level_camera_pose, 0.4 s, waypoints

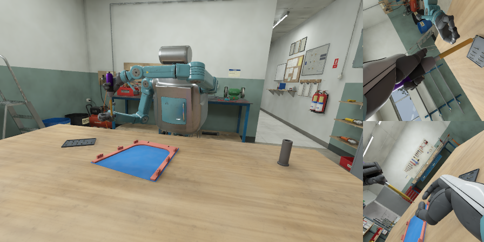R -403 222 935, 76 -13 -64, -64 1 -77, 2, tips 18 34 106, 18 59 108, 7 43 74. L -414 61 844, -79 37 -49, 51 -5 -86, 0, tips 66 -95 79, 21 -31 76, 5 -27 63. Base. Camera 353, 1 24 97, 100 -4 0
R399555484576487436436501423002t500500500i500500500m500500500 L396515461421537451551495414000t500500500i500500500m500500500 B500500500

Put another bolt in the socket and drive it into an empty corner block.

R390562483571518432430506429000t501505498i501495497m500500494 L401527437441537428576496436000t499500501i500499493m500495495
